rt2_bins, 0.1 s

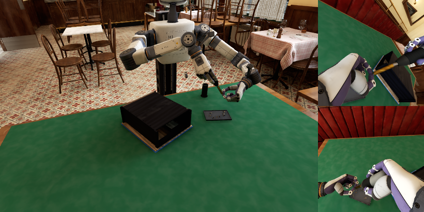R 614 7 1032, -2 60 -80, 93 -28 -23, 25, tips 14 22 124, 24 61 126, 6 64 126, -10 43 56, -22 42 51. L 607 78 910, -37 -89 -26, -92 31 26, 0, tips 18 -39 106, 19 -51 108, 7 -45 64, -10 -42 57, -21 -41 52. Base. Camera 1361 -492 1441, -80 22 -55, 29 96 -4

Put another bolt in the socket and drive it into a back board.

0 128 129 128 128 125 132 226 128 128 128 128 128 128 128 128 128 128 128 128 128 128 128 128 128 128 129 129 126 255 128 128 128 128 128 128 128 128 128 128 128 128 128 128 128 128 128 128
